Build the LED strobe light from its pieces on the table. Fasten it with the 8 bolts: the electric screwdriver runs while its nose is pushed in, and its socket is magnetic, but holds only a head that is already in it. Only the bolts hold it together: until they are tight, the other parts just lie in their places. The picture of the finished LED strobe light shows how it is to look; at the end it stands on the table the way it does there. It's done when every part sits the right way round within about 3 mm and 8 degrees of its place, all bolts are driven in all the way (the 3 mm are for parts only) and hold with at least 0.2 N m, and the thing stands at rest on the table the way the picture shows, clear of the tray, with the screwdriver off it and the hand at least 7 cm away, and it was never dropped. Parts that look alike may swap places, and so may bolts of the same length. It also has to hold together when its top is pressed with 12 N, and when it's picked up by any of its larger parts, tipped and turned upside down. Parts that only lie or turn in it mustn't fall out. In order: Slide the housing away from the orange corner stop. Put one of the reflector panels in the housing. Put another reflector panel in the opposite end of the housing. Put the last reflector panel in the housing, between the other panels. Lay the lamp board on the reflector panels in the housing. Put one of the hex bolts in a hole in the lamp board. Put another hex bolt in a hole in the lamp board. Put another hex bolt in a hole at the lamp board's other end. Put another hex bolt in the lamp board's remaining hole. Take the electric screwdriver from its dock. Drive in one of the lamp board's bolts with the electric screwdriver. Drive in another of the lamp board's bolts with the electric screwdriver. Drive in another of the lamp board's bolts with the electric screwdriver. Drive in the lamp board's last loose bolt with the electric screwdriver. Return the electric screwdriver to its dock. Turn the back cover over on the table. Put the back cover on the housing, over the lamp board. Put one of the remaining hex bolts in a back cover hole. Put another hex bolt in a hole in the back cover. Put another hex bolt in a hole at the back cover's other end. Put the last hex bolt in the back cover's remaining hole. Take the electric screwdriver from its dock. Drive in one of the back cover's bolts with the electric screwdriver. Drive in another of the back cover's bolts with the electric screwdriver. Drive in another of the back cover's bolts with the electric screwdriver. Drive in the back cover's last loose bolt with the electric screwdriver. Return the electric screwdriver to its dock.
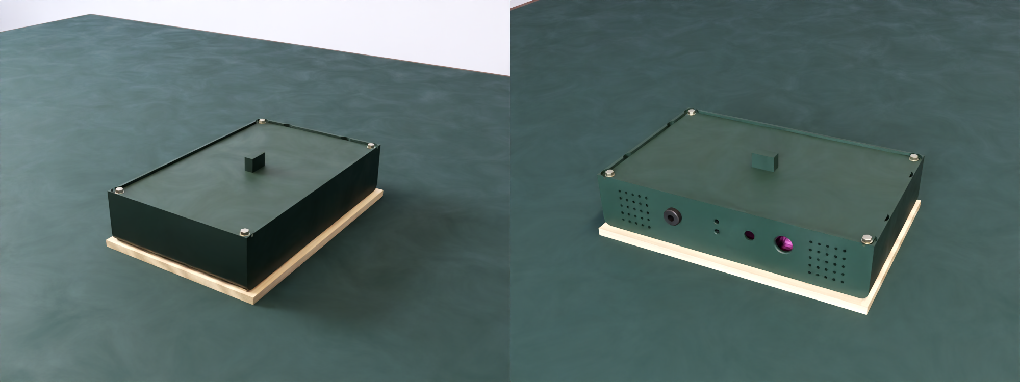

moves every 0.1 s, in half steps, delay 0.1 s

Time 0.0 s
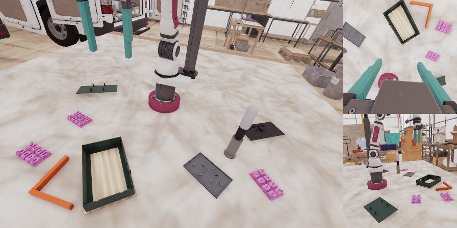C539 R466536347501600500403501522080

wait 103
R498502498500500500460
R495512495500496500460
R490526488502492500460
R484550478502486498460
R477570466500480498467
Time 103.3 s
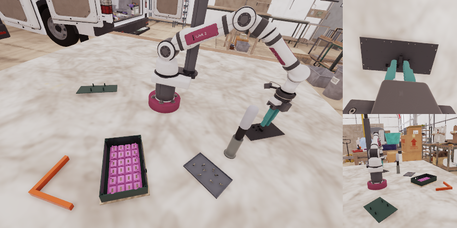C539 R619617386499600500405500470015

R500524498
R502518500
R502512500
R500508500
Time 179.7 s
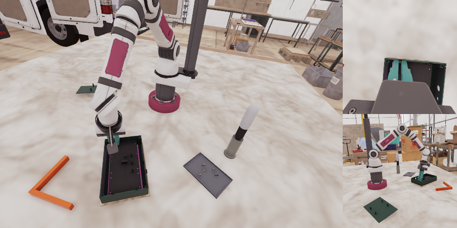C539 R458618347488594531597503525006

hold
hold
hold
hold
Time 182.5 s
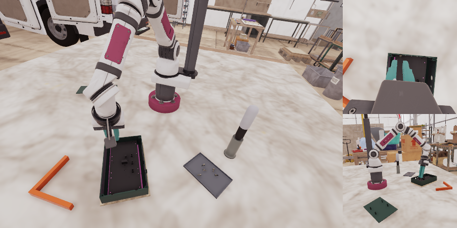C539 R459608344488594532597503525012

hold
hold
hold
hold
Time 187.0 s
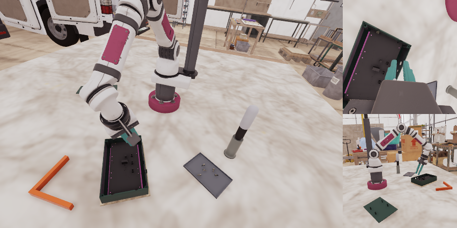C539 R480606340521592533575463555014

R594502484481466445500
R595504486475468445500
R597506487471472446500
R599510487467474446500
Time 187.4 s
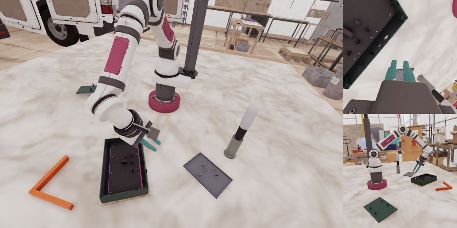C539 R502607337550582528539450578014

R601514488464476449500
R601518488459480454500
R601520488456484458500
R596522484453488461500
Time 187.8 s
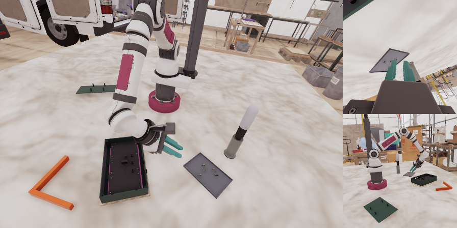C539 R520610334569570519513463592014

R588524481454490467500
R574526481459494474500
R554528485465498482500
R535528489476500489500
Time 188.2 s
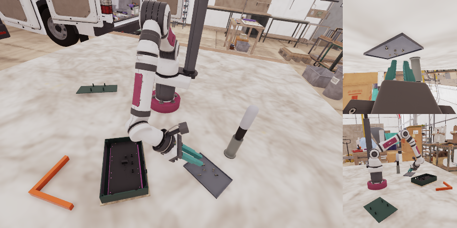C539 R537615331582558505501490600014

R520524492485500495500
R510516494
R503510497496502499500
hold
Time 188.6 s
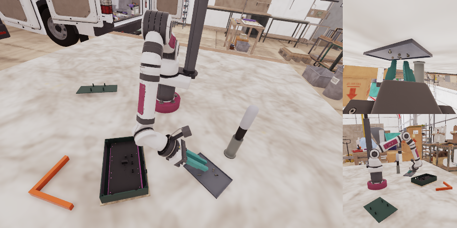C539 R541620329584555500501500600014

hold
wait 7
R500502500500500500496
R502504500
R502508498
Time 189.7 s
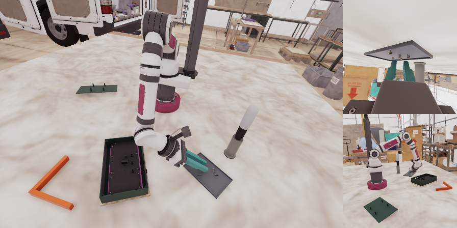C539 R541620329584555499501500600014

R500512498500500500507
R498514500
R498514500
R498512500
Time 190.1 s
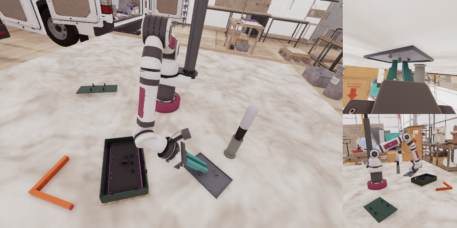C539 R541622329584554499501500600010

hold
R500504498
hold
R500504500500500500490
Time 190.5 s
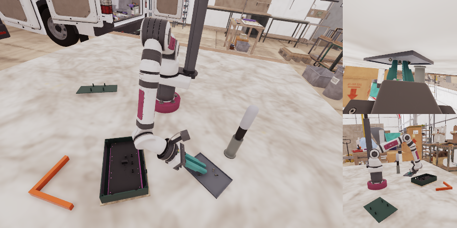C539 R541623329584554499501501600010

hold
hold
hold
R502502500
R502498500
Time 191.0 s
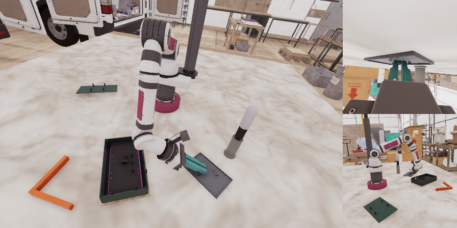C539 R541623329584554498501501600006

R502492500
R500484500
R500482502
R500484500
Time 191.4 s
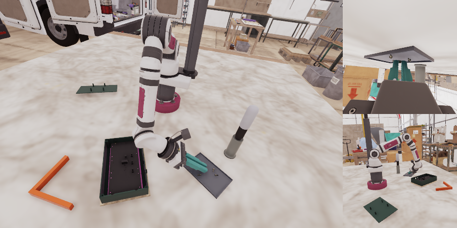C539 R541621329584554498502501600006

R500490500
hold
R500498500
hold
hold
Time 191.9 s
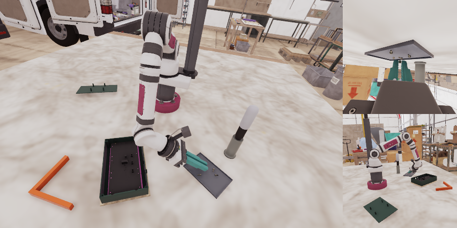C539 R541620329584554499501501600006

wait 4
R498498500502500502500
R492494500505500503500
R483490502511500505500
R470482506521502507500
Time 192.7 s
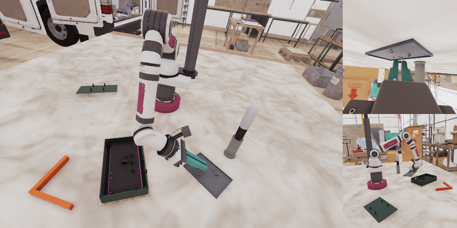C539 R540619329583556500502498600006

R457476509530504513500
R443474510538506521500
R433474514543508526500
R430472519546510531500
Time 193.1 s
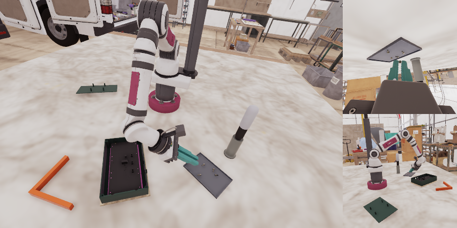C539 R530614331577563510507476597006

R429474525547514537500
R425480526546518543500
R421484524541520546500
R421486524538524549500
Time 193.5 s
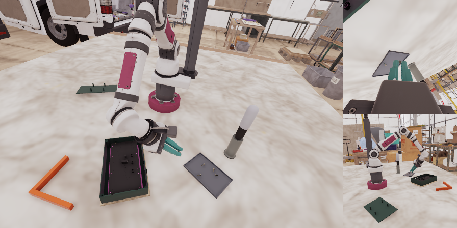C539 R515609335561576524527452583006

R423486526534526551500
R425486526529528554500
R426488527525530555500
R427490525520534556500
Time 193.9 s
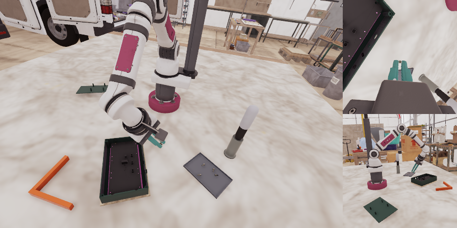C539 R499606340537587533560451563006

R427494525515534554500
R427500523508534555500
R434508520505532552500
R443516518502530548500
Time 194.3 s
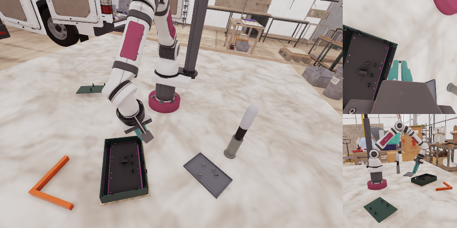C539 R484605345511593534587474541006

R452520514500524539500
R464526513498518528500
R477528509496512518500
R488528508
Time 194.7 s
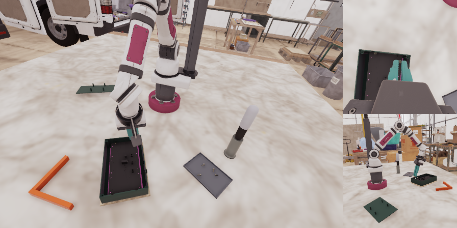C539 R475611348493594533597498526006

R495526505
R497518503
R500510502
R500504500
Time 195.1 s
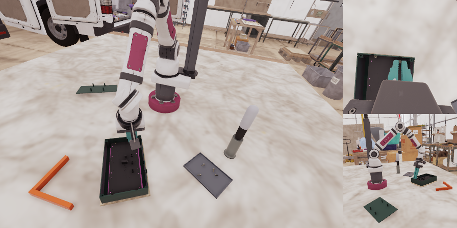C539 R474614349493594533597499525006

hold
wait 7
R500502502
R499504506
R498506508
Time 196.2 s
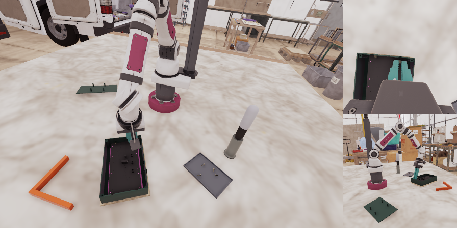C539 R474615349493594533597499525006

R500508508
R499508506
R497508503
R498508502
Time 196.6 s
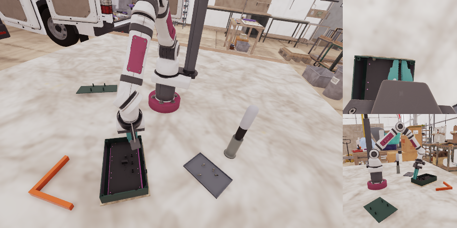C539 R474616351493594533597499525006

R500508502
R500506500
R500504500
R500504500500500502500
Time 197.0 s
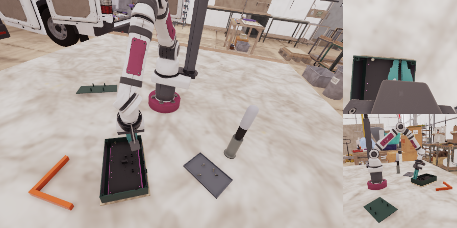C539 R473618351493594533597499525006

hold
R500500500
hold
hold
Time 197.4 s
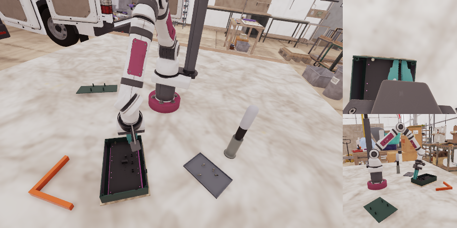C539 R473618351492594533597500525006

R500500500500500500514
R500500500500500500506
hold
hold
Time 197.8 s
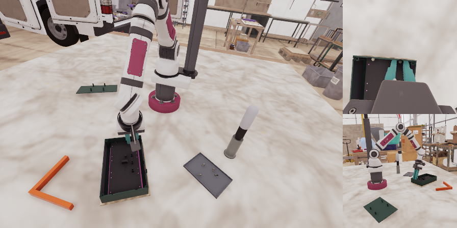C539 R473618351492594533597500525013

hold
hold
R500498500
R500494498
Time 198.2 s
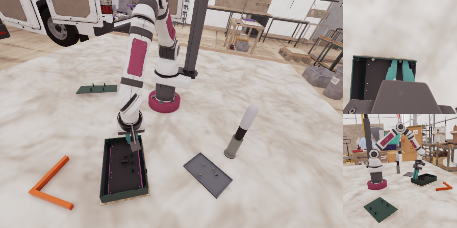C539 R473618351492594533597500525012

R501488496
R501482494
R502472490
R503464488
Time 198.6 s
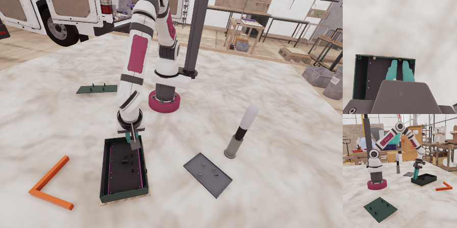C539 R474615350492594533597500525012

R500464490
R499474494
R499482496
hold
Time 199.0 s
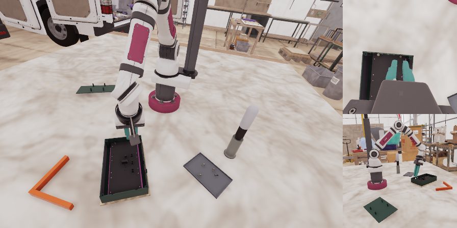C539 R474609348492594532597500525012

hold
hold
hold
hold
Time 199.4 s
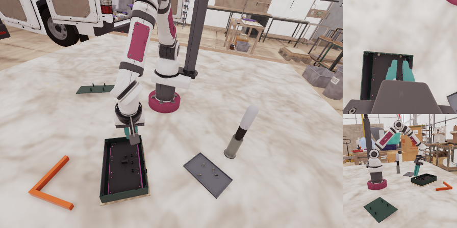C539 R474608348492594532597500525012

hold
hold
hold
hold
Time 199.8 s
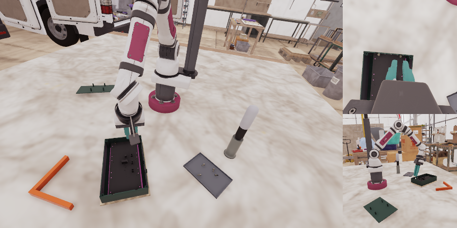C539 R474608348492594533597500525012

hold
hold
hold
hold
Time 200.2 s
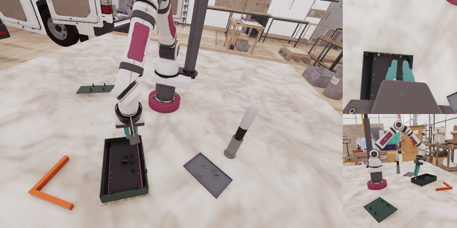C539 R474608348492594533597500525012

hold
hold
hold
hold
hold
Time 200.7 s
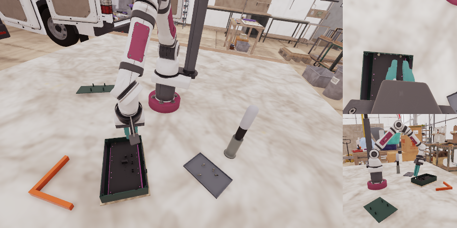C539 R474608348492594533597500525012

hold
hold
hold
hold
hold
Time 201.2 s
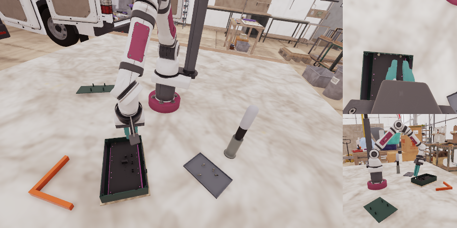C539 R474608348492594533597500525012

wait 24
R502498500500500500540
R510492500498498500540
R523484499498494500540
R544470497496490499530
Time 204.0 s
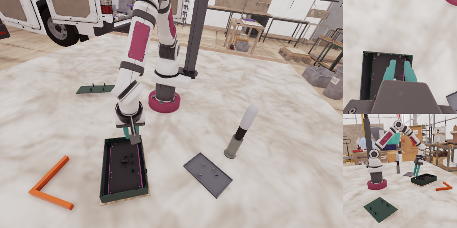C539 R475607348492594532596500526034

R560460499494486499500
R573450502493482496500
R580444501493482496500
R586444501493480496500
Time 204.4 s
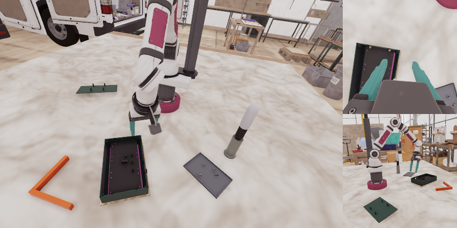C539 R486600348489596527594500535056

R590446501493480494500
R592446502493480494500
R594446502493480494500
R594446500493478492500
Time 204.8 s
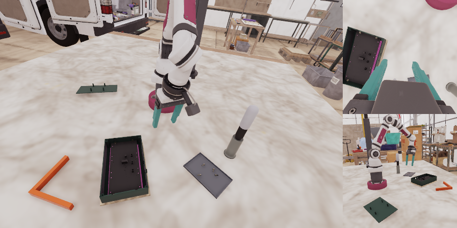C539 R504588348488597520588501548056

R597446499493478492500
R597446499493480492500
R596448501493480492500
R596448503494478490500
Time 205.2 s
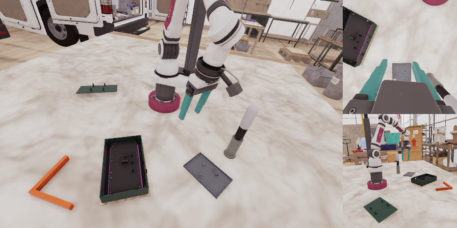C539 R523577348488599512579502561056

R595450505494478490500
R595456505494480490500
R597464505496478491500
R600472504496478491500
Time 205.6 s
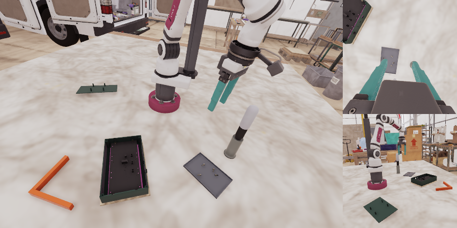C539 R543567349492599506569501572056

R598476503494478490500
R589484503494480490500
R577490503496482491500
R557494500497486493500
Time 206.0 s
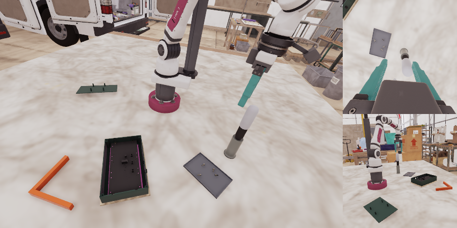C539 R562562350496600501557501582056

R537498500499492496500
R518500500
R506500499
hold
